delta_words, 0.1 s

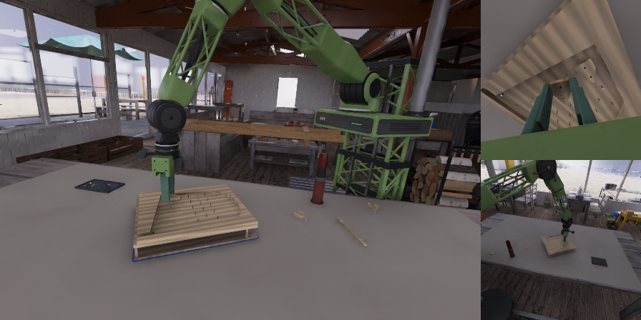R -199 307 650, -1 100 0, 3 0 100, 31. Base. Camera 379, 1 26 96, 100 -5 0

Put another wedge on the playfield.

R right 18 down 2 near 36 ccw 9 close 31 B500500500
